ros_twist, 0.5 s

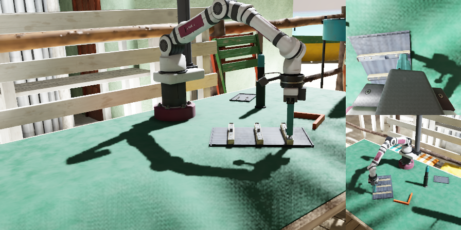R 527 41 45, 0 0 -100, 55 -83 0, 0. Camera 1165 -850 396, -78 56 -26, 60 80 -5

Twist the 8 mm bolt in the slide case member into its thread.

twist: {linear: {x: 0.000, y: 0.000, z: -0.008}, angular: {x: 0.00, y: 0.00, z: 0.00}}
gripper: {position: 0.000}
